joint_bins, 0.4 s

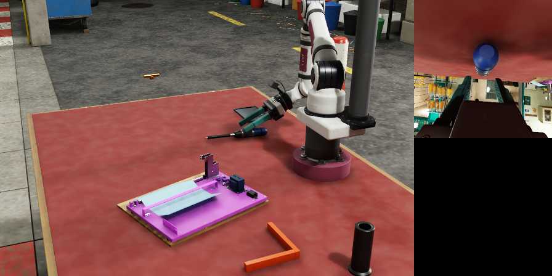R joints 109 55 124 55 74 -19, 113 -307 805, 88 -10 -47, 11 99 0, 46. Camera 795 1218 1456, -31 -87 -38, -94 34 -2

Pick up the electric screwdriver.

127 141 120 132 125 124 155
